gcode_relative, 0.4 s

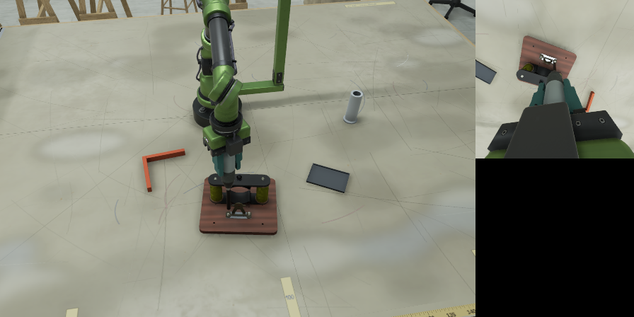R 442 -22 966, 0 0 -100, 34 -94 0, 35. Camera 1078 -95 1652, -69 11 -72, 15 99 0

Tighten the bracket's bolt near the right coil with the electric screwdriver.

G91 G1 X3.0 Y22.0 Z40.7 A0.0 B0.1 C8.6 S24.8
